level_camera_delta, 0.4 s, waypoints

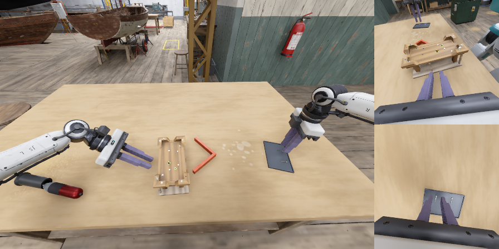R 436 474 363, -1 100 0, -23 0 -97, 26. L -153 471 283, 76 65 -4, -5 0 -100, 20. Base. Camera 1275, 0 68 73, 100 0 0

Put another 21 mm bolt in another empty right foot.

R504500502500500499485 L500499500500500500499 B500500500
